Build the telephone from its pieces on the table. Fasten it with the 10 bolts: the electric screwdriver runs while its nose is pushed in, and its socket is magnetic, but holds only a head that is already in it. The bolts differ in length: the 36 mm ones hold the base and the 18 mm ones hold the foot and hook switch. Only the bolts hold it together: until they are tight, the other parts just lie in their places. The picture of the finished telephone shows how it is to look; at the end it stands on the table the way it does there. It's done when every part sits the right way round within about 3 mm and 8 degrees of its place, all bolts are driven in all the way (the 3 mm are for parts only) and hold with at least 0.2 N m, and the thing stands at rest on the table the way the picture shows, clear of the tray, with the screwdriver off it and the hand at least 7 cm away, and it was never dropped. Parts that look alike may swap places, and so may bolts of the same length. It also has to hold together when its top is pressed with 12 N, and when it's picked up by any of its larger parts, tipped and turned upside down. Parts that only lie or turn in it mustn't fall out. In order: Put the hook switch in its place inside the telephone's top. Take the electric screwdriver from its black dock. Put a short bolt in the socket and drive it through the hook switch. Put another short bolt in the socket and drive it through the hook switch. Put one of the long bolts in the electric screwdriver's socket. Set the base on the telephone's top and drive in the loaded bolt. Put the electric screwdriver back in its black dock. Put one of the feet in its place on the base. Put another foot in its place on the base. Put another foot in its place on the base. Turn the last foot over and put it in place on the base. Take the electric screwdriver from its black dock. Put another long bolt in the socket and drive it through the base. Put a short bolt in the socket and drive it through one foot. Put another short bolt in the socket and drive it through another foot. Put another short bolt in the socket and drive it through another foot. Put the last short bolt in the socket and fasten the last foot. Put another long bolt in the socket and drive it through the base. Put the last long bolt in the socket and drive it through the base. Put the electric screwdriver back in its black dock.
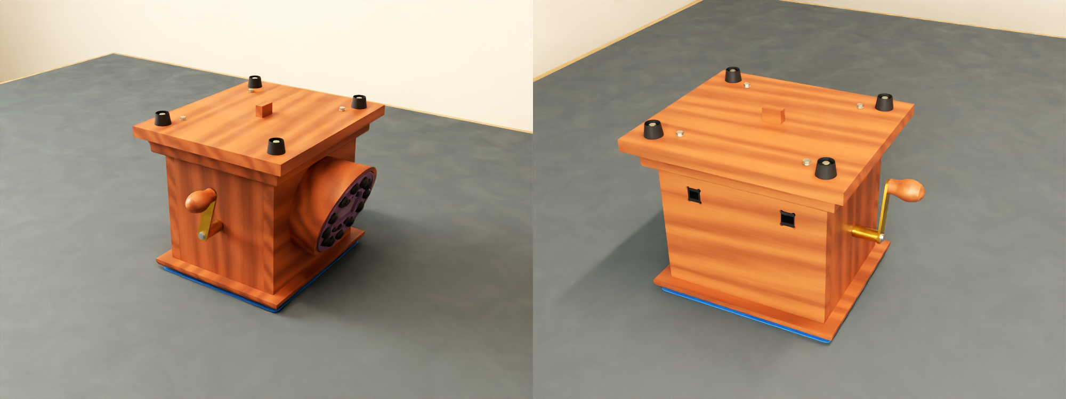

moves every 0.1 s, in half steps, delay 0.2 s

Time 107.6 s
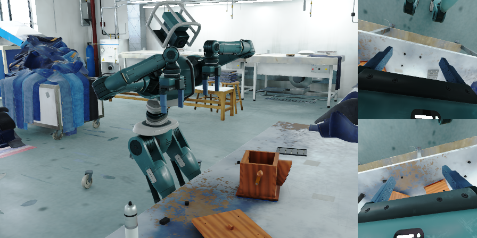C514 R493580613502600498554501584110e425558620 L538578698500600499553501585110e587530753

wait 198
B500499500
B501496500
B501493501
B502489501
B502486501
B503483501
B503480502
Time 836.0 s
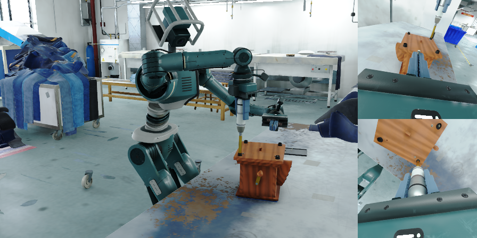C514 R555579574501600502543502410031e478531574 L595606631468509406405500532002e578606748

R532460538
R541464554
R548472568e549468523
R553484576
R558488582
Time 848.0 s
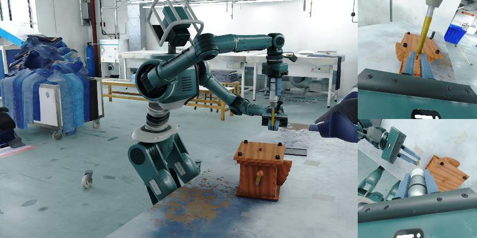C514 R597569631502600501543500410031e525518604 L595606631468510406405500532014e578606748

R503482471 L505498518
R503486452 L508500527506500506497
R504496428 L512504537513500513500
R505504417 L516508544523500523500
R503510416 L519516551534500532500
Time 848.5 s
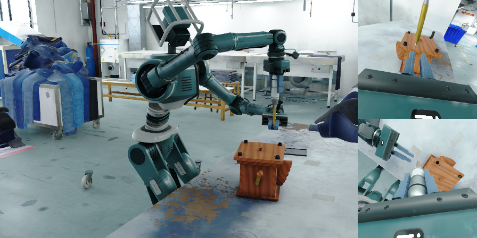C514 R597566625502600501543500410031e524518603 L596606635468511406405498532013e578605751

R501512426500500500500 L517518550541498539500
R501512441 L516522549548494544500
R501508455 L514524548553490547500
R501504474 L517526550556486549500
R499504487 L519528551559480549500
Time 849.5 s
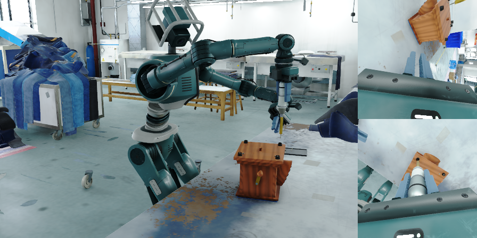C514 R598570601502600501543500410031e522524597 L605616659462556426436427477011e590583765

L520522549554452531500
L521522545550450526500
L521520545548448522500
L521520548547444519500
L524520550547438517500
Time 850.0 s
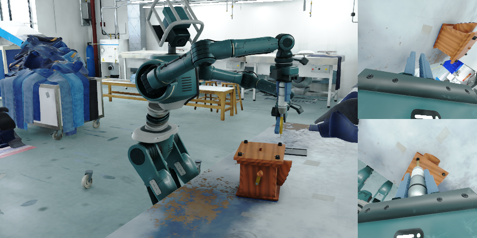C514 R598570601502600501543500410031e522524597 L611622672468578446479439424011e593573768

L523522549546436514500
L521520548544434510500
L523518544542432506500
L524518547538428504500
L522520546535428502500
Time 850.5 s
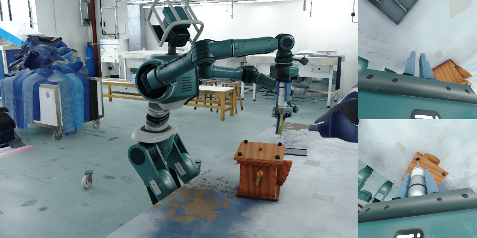C514 R598570601502600501543500410031e522524597 L618628684480592467533475409011e594565769

L519520547533430498500
L519522544529434496500
L515526539523442494500
L512532532519454493500
L509536523512468496500
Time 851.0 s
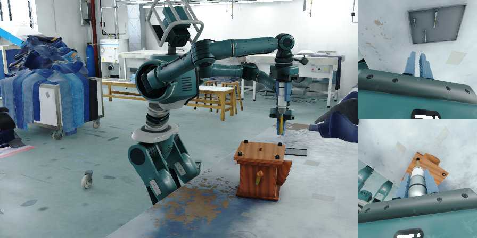C514 R598570601502600501543500410031e522524597 L624633696494599490582499443011e595561769

L506540516508482498500
L503536509504492501500e501508491
Re498492503 L501526506501496498500
L501514503
L499506502500500500500
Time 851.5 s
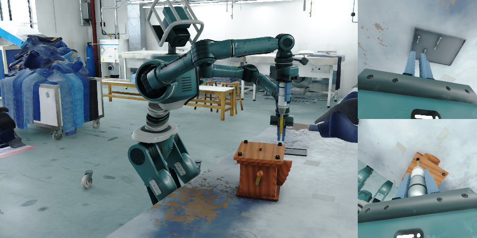C514 R598570601502600501543500410031e522524597 L627643702498600500594501467011e595564767

hold
hold
hold
hold
hold
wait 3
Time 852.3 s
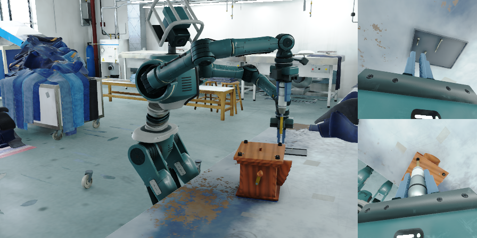C514 R598570601502600501543500410031e522523597 L627645702499600500595501467011e595564766

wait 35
R499502502 L501504503
R499508502 L501512506
R497518501 L501524513
R496524499 L502532516
R496524499 L502534516
R497518501 L502528516
R500512500 L501522510
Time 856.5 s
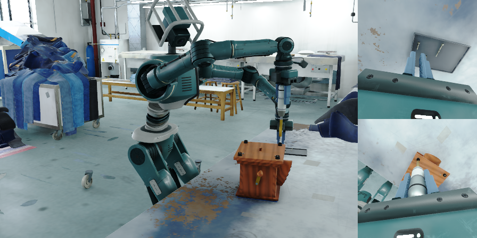C514 R598573601502600501543500410031e521524596 L627649704499600500595501467011e594566767

R500510500 L501514506
R500512500 L500510500
R500514500 L503506499
L504504498
L507504497
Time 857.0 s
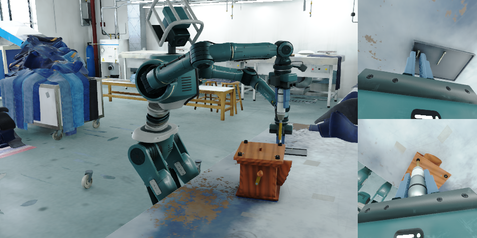C514 R597576601502600501543500410031e521525595 L627654706499600500595501467011e594568768

R501510498 L507506497
L504508498
L504510498
hold
hold
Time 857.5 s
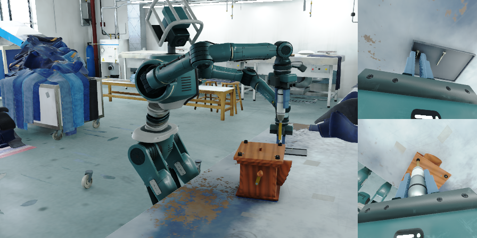C514 R597576601502600501543500410031e521525595 L628654706498600500595502467011e594569767

hold
hold
hold
hold
hold
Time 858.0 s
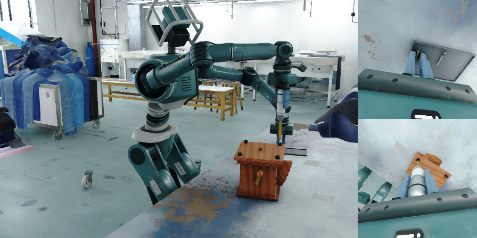C514 R597576601502600501543500410031e521526595 L628654706498600500595502467011e594569766

hold
L501502498
L500492500
L499492502
L499500502
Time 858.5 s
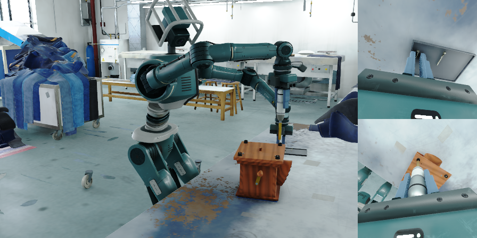C514 R597576601502600501543500410031e521526595 L628654706498600500595502467011e594569767

L500506500
L502506497
L505504496
L505504496
L503506499
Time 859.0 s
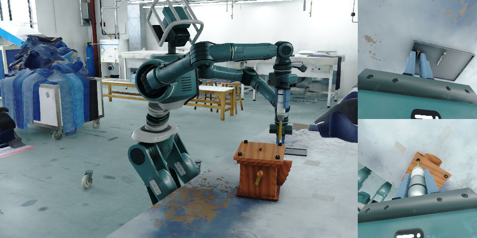C514 R598576601502600501543500410031e521526595 L628654706499600500595501467011e594568767

L503508499
hold
L503508499
hold
hold
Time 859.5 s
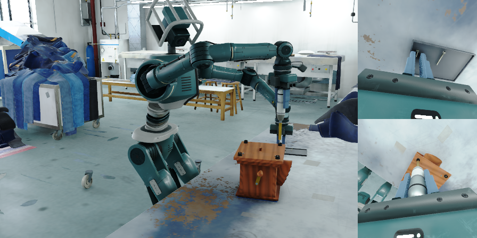C514 R597576601502600501543500410031e521525595 L628654706499600500595501467011e594569767

hold
hold
hold
hold
hold
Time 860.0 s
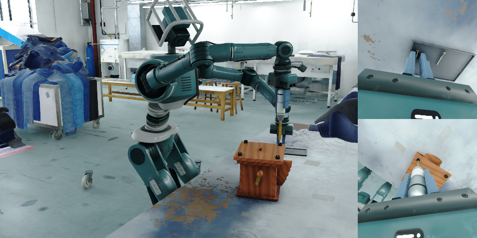C514 R597576601502600501543500410031e521526595 L628654706498600500595502467011e594569767

L500498500
L500490500
L500494500
L498502499
L500508500
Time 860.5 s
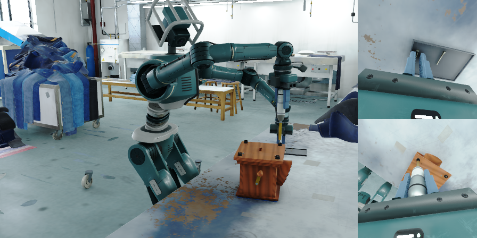C514 R598577601502600501543500410031e521526595 L628654706499600500595501467011e594568767

hold
L503502499
R499498502 L504504498
L504506498
L500506500
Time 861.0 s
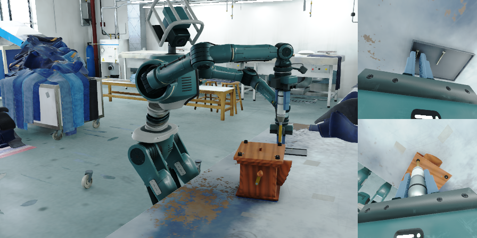C514 R598578601502600501543500410031e521526595 L628654706499600500595501467011e594569767

hold
hold
hold
hold
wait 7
R500498500
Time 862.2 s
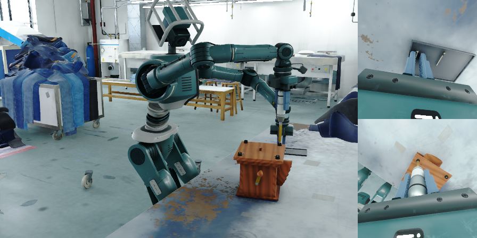C514 R598578601502600501543500410031e521526595 L628655706499600500595501467011e594569767

hold
L500500500500500500497
L500500500500500500508
R501498498 L500500500500500500497
R501500498 L500500500500500500497
R501502498
R501506498 L500500500500500500497
R499510497
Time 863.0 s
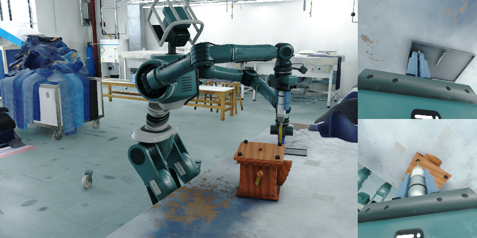C514 R598578601502600501543500410031e521526595 L628655706499600500595501468002e594569767

R499514497
R499516497 L500502500500500500508
hold
L500500500
R501512498 L500496500
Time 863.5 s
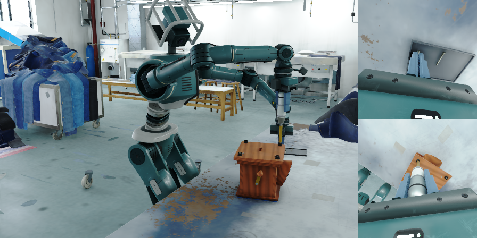C514 R598579601502600501543500410031e521527594 L628655706499600500595501467002e594569766

L501488498
L501478498
L499468497500502500500
R501512498 L499458494497506501500
L498448489494512501500
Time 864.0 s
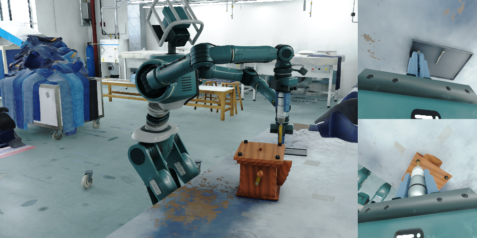C514 R598579601502600501543501410031e521527594 L628653706499600500595501467002e594568767

R503512499 L493450481491524503500
L488460471488538504500
R502512501 L483470460481552504500
L479476452475562505500
L478478447469568503500
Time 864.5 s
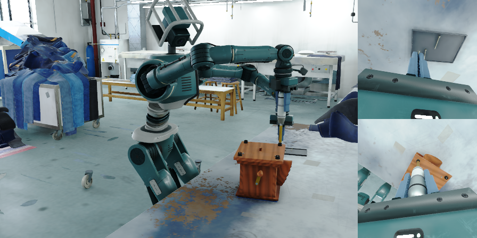C514 R598579601502600501543500410031e521527595 L626641702497600493588499452002e594564770

R498512499 L478478442467572499500
L478478442464572496500
R498510499 L478478442463570494500
L478476442461568491500
L476478443460566488500
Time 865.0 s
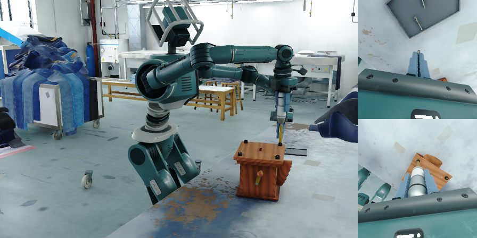C514 R598580601502600501543500410031e521527594 L620634688486595472545481413002e594566770

R499512497 L474476442456564483500
L475474440453562481500
L475472440450560478500
R499510497 L475472440449556476500
L477472441448552470500
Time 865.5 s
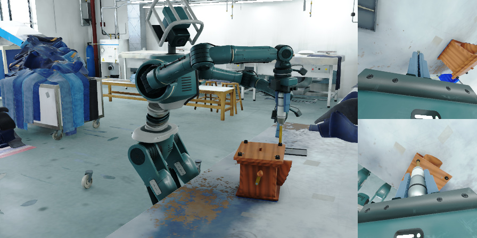C514 R598580601502600501543500410031e521527594 L613627673474582450487446417002e593573768

L477470441447548467500
L478472442447544467500
L477472444447538464500
L477470441443534462500
L475466440441532458500
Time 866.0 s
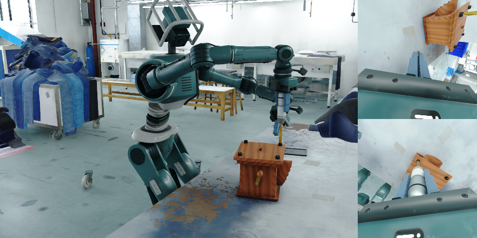C514 R598580601502600502543500410031e521527594 L606620659465562430440428466002e591582764

L478468440442526454500
L479470438441520451500
L479470438441514451500
L480472443446508452500
L480474451452504456500
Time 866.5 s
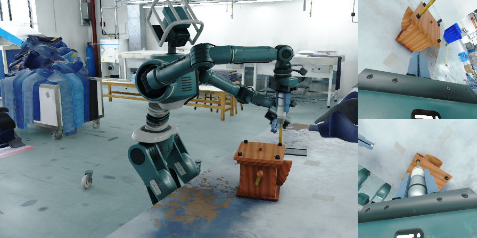C514 R598580601502600502543500410031e521527594 L600612644463535414413453518002e586594757

L485478461461502464500
L490484472473502475500
R499510497 L495492482484500484500
L498496492491500492500
hold
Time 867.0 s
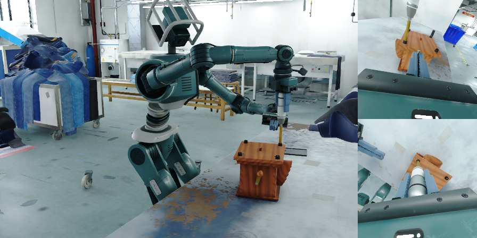C514 R598580601502600502543500410031e521527594 L595606632467512406405496532002e579604749

hold
hold
hold
hold
R498510499
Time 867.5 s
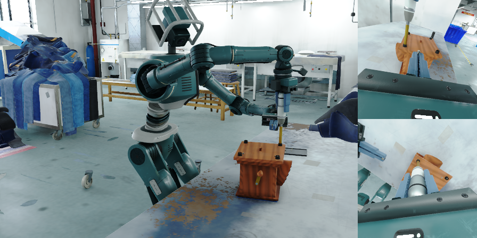C514 R598580601502600502543500410031e521527594 L595606631468510406405501532002e578605748

R498512499
hold
hold
hold
R501512498
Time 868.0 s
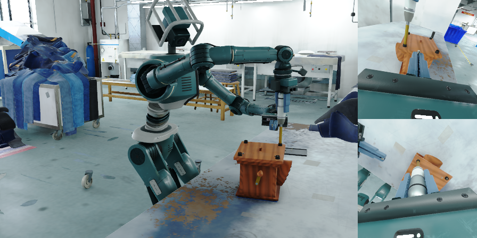C514 R598580601503600501543500410031e521527594 L595606631468510406405501532002e578605748

hold
R498510499
hold
hold
hold
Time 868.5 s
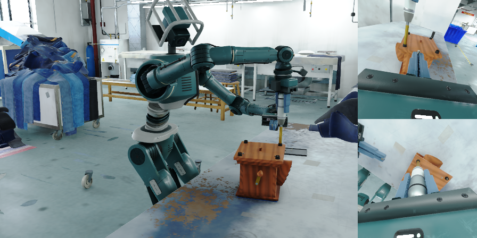C514 R598581601502600501543500410031e521527594 L595606631468510406405501532002e578605748

hold
R499510497
hold
hold
R500510500
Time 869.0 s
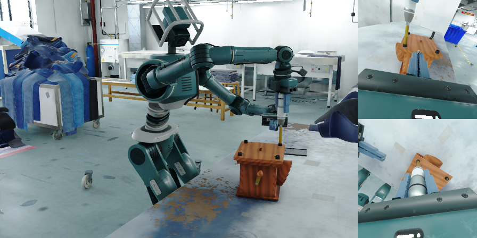C514 R598581601503600501543500410031e521527594 L595606631468510406405501532002e578605748

R498512499
hold
hold
R499510497
hold
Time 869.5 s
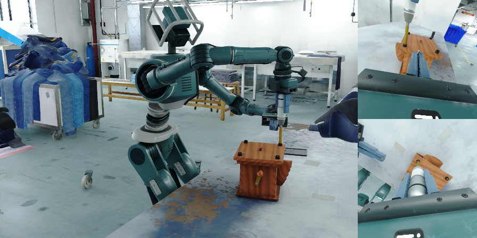C514 R598581601503600501543500410031e521527594 L595606631468510406405501532002e578605748

hold
hold
R498512499
hold
hold
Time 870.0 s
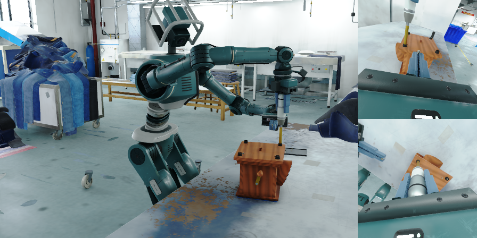C514 R598581601502600502543500410031e521528594 L595606631468510406405501532002e578605748

R499512497
hold
hold
hold
hold
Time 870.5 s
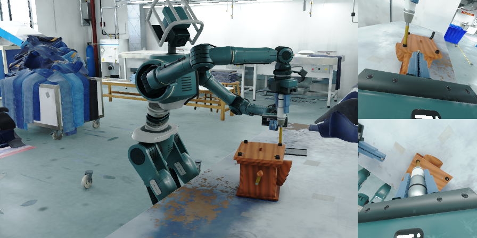C514 R598581601502600502543500410031e521528594 L595606631468510406405501532002e578605748

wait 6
R499508497
R499502497
R499496497
R500484500
R499470502
R498450511
R498444525
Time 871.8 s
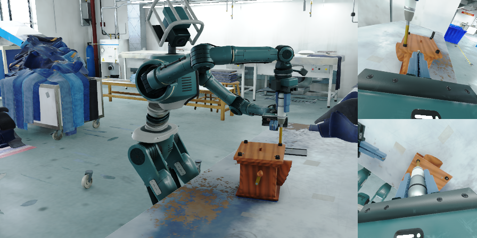C514 R598579601502600502543501410031e521527594 L595606631468510406405500532002e578605748

R499448540
R499452555
R497458570
R498466583e508472532
R497480584
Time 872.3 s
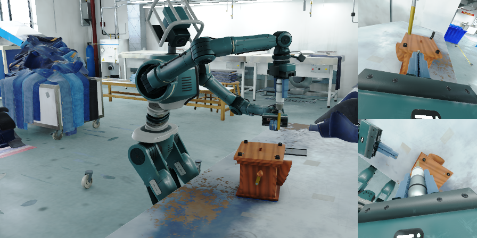C514 R598566610502600501543500410031e522521598 L595606631468510406405500532002e578605748

R498490575
R498500557
R498510535
R498514521
R498512511
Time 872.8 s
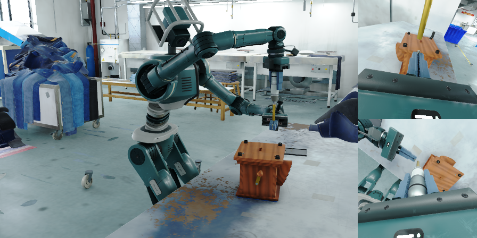C514 R597563629502600501543500410031e524517605 L595606631468510406405500532002e578606748

R499506504
R500502500
hold
hold
hold
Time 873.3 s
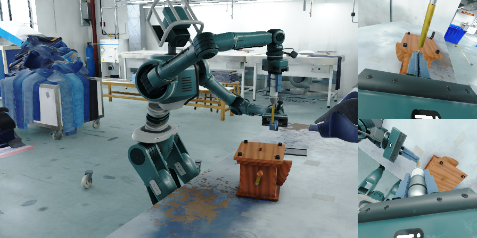C514 R597566631502600501543500410031e524517605 L595606631468510406405500532002e578606748

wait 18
R499502502
R501510503
R502516501
R500516500
R500514500
R499516502
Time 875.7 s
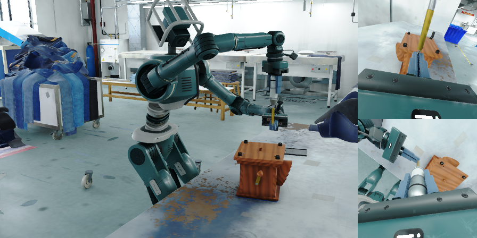C514 R597568631502600501543500410031e525518605 L595606631468510406405500532002e578606748

R499516502
R500514500
hold
hold
hold
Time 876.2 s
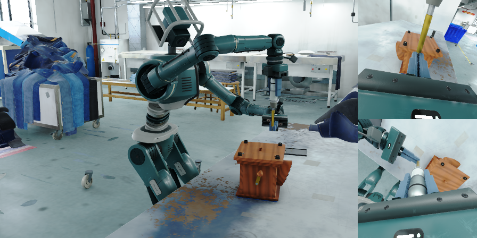C514 R597570631502600501543500410031e525519604 L595607631468511406405500532002e579605748

hold
R500500500
R500496500
R499496502
hold
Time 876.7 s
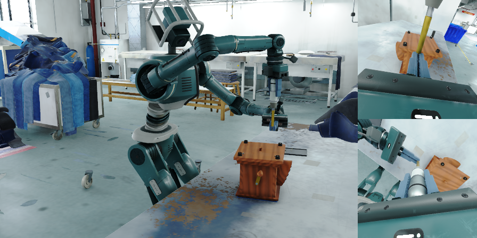C514 R597570631502600501543501410031e525519604 L595606631468510406405500532002e579605748

hold
hold
hold
hold
L500498500
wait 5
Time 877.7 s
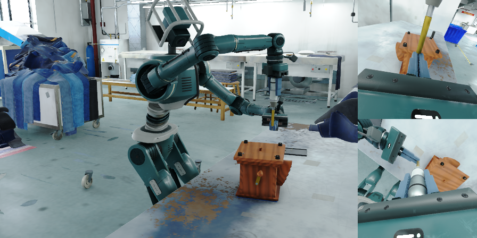C514 R597569631502600501543500410031e525519604 L595606631468510406405500532002e578606748

hold
hold
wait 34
L500498500499500502514
L500498500499500502512
hold
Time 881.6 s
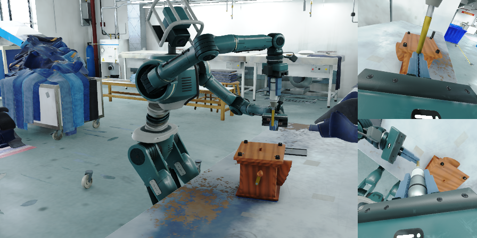C514 R597569631502600501543500410031e525519604 L595606631468510406405500532002e579605748

hold
hold
hold
hold
hold
